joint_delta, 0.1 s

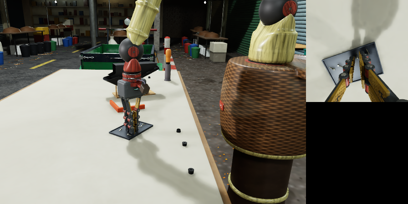R joints -16 35 32 91 -1 22 67, 557 147 22, 0 -1 -100, 77 64 -1, 12. Torso joints 269. Base. Camera 467 991 400, 2 -95 -31, -100 -2 1

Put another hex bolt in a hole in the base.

R500501500499501500499488
